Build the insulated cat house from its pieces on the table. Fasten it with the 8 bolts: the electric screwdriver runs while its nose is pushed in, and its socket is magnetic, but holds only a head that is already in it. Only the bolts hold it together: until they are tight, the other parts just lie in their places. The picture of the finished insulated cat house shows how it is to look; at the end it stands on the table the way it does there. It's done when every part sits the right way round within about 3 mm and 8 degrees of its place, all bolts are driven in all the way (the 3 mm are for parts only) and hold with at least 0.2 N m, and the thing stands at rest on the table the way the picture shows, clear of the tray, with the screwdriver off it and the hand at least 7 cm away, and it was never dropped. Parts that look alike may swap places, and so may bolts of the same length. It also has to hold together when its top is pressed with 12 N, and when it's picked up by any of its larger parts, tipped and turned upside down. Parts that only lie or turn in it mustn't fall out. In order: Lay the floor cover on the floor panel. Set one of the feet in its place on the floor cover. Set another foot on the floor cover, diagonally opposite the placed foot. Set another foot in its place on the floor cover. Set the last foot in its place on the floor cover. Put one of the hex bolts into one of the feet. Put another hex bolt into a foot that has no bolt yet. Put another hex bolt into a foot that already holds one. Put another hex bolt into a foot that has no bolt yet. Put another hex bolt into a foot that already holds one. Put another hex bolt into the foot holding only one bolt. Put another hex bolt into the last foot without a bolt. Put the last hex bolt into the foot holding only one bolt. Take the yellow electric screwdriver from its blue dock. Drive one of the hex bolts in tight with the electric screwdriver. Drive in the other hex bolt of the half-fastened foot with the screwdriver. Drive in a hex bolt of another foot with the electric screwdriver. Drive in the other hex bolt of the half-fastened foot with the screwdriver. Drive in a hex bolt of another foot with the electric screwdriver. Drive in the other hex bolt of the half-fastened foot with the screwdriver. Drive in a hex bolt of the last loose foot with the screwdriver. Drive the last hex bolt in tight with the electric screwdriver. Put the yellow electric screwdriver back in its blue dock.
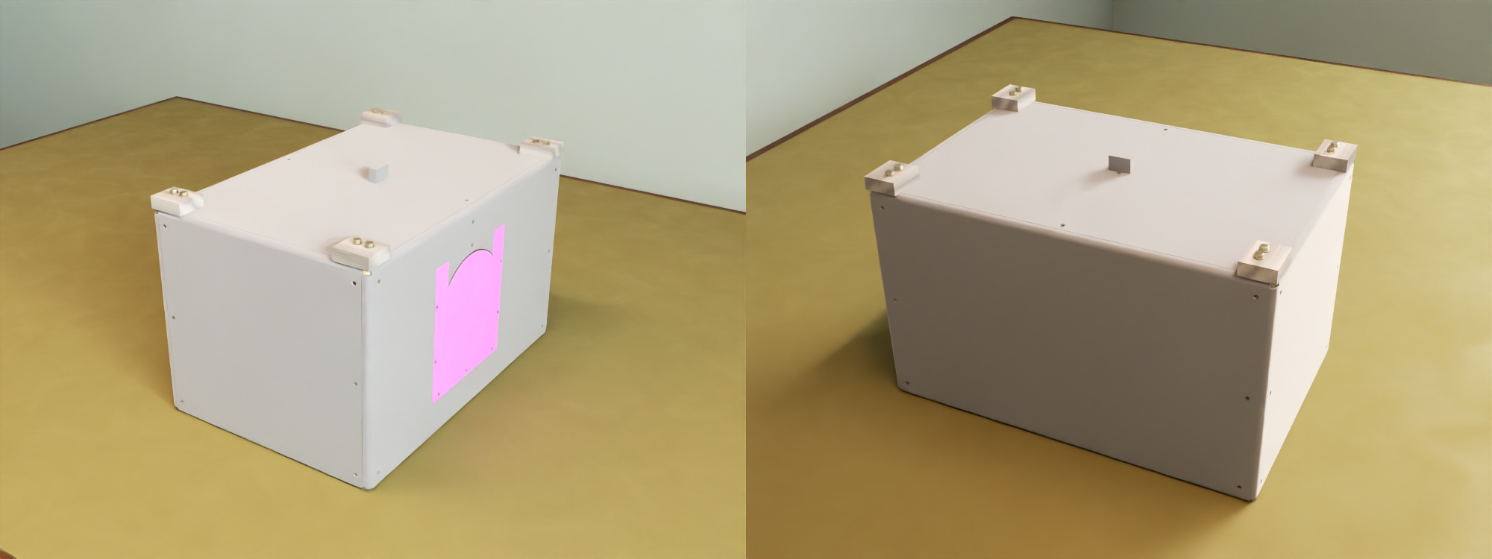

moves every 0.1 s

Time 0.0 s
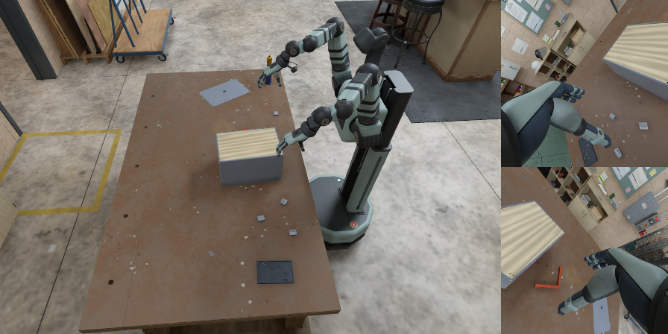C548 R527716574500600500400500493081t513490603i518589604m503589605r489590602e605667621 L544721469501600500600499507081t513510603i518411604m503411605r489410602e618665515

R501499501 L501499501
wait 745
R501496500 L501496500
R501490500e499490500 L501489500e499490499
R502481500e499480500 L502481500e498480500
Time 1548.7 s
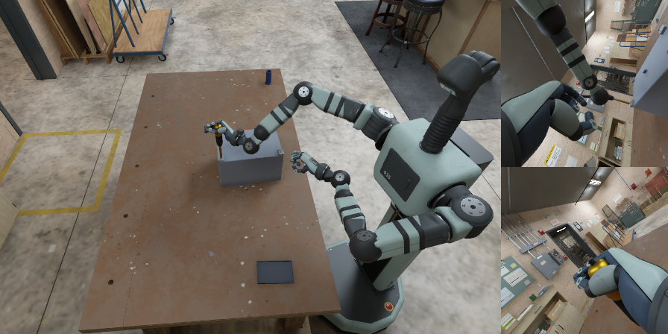C548 R458715496402489484485492599000t513534601i518537603m504531601r490538602e557677503 L543725454421557522532569435006t514474591i515447592m505463562r491466555e588704356

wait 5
R502498500
R502497500i495473480 L502497499
R502496499 L502496499
R502496499
R502496499
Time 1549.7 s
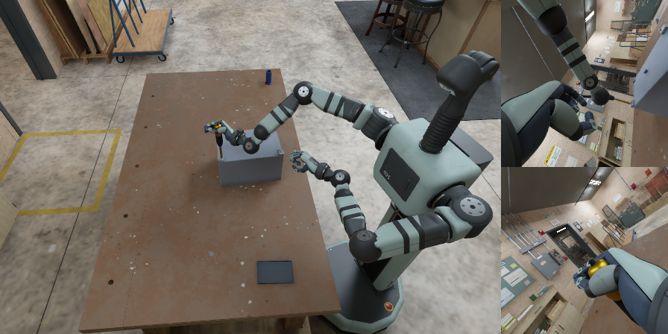C548 R458714496402489484485492599000t513534601i518537604m504531601r490538602e557677503 L543724454421557522532569435006t514474591i515447592m505463562r491466555e588704355

hold
hold
hold
hold
hold
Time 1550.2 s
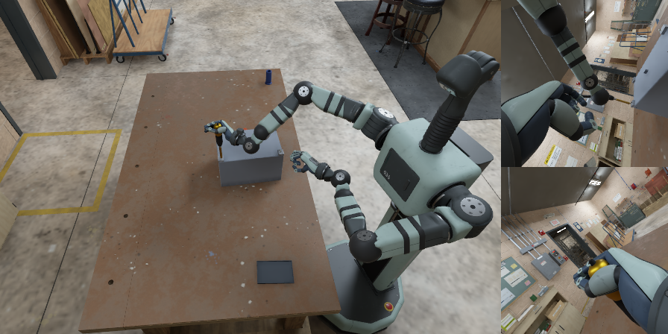C548 R458714496402488484485492599000t513534601i518537604m504531601r490538602e557677503 L543724454421557522532569435006t514474591i515447592m505463562r491466555e588704355

hold
hold
hold
hold
hold
Ri495473480
hold
hold
hold
hold
hold
hold
hold
hold
hold
hold
hold
hold
hold
hold
hold
hold
hold
hold
hold
hold
hold
hold
Ri495473480
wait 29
R501498500
hold
R502497500
hold
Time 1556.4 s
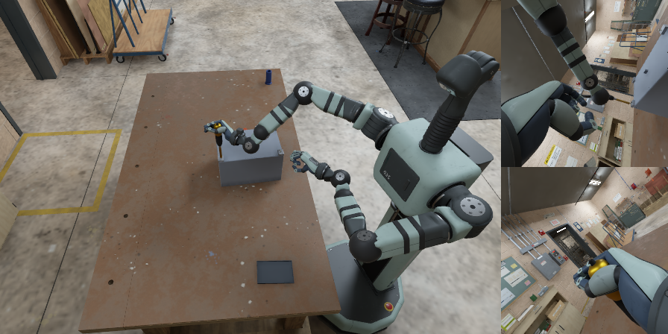C548 R458714496402488484485492599000t513534601i518537604m504531601r490538602e557677503 L543724454421557522532569435006t514474591i515447592m505463562r491466555e588704355

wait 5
Ri495473479
hold
Ri495472479
hold
Ri495473480
Ri495473480
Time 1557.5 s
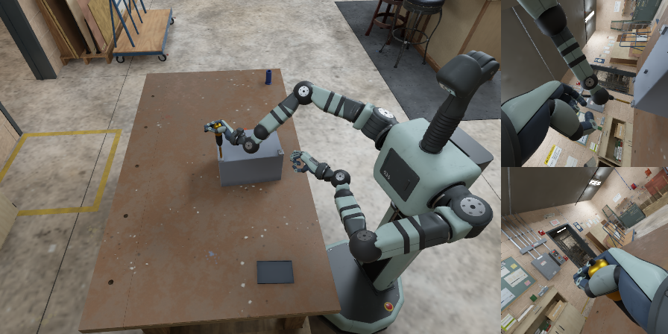C548 R458714496402488484485492599000t513534601i518537603m504531601r490538602e558677504 L543724454421557522532569435006t514474591i515447592m505463562r491466555e588704355

hold
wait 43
R502500499 L502501499
R502502499 L502503499
hold
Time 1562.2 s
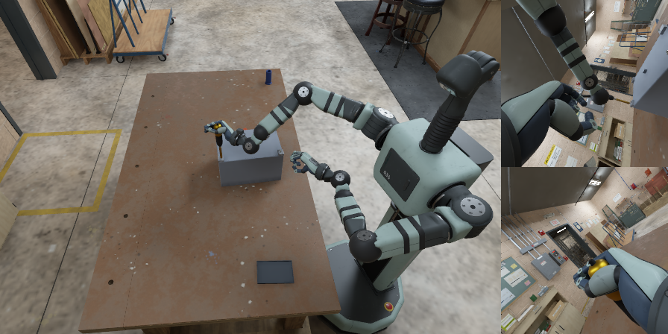C548 R458715496402488484485492599000t513534601i518537603m504531601r490538602e557677503 L543725454421557522532569435006t514474591i515447592m505463562r491466555e588704355

hold
hold
hold
hold
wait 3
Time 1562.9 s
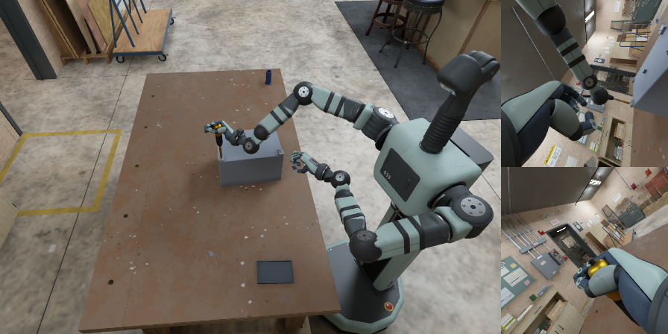C548 R458715496402489484485492599000t513534601i518537603m504531601r490538602e557677503 L543725454421557522531569435006t514474591i515447592m505463562r491466555e588704356

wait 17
Ri495473480
hold
hold
hold
hold
hold
hold
hold
hold
hold
hold
hold
Ri495473480
hold
hold
hold
hold
hold
hold
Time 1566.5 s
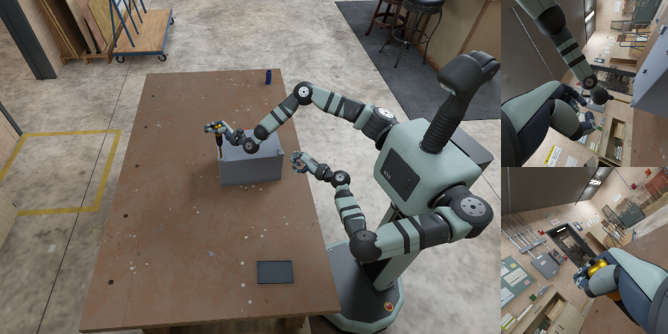C548 R458715496402489484485492599000t513534601i518537604m504531601r490538602e557677503 L543725454421557522531569435006t514474591i515447592m505463562r491466555e588704355

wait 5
R502501500
hold
R501502499
R501502499 L501500500
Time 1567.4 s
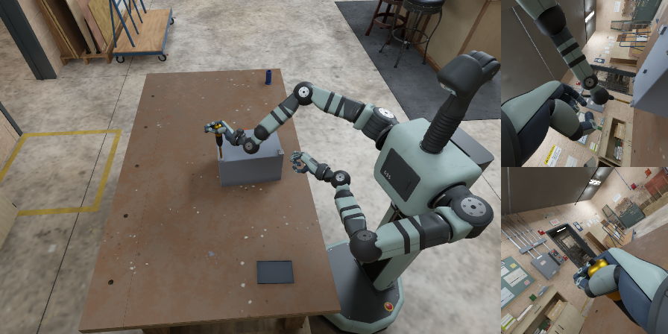C548 R458715496402489484485492599000t513534601i518537604m504531601r490538602e557678503 L544725454421557522531569435006t514474591i515447592m505463562r491466555e588704355

hold
R502502500
R502503500
hold
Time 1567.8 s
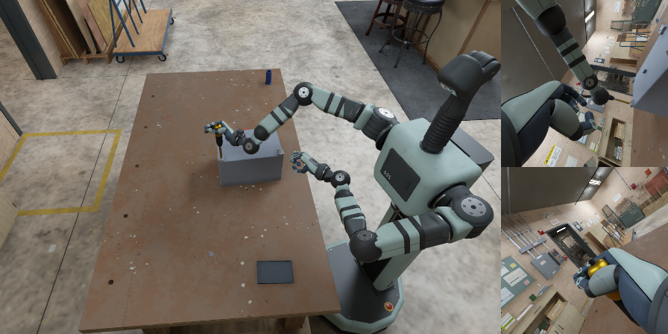C548 R458715496402489484485492599000t513534601i518537604m504531601r490538602e557678503 L543725454421557522531569435006t514474591i515447592m505463562r491466555e588704356

hold
hold
R501502499
hold
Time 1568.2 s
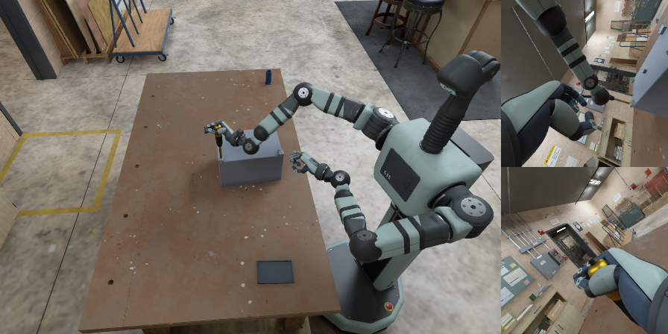C548 R458716496402489484485492599000t513534601i518537604m504531601r490538602e557678503 L543725454421557522531569435006t514474591i515447592m505463562r491466555e588704356

R502502499
hold
R502503500
hold
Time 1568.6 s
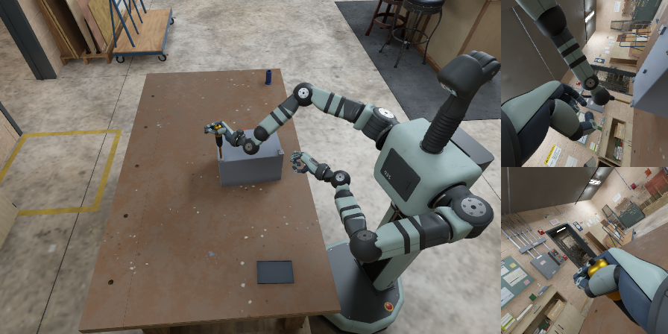C548 R458716496402489484485492599000t513534601i518537604m504531601r490538602e557678503 L544725454421557522531569435006t514474591i515447592m505463562r491466555e588704356

hold
hold
hold
hold
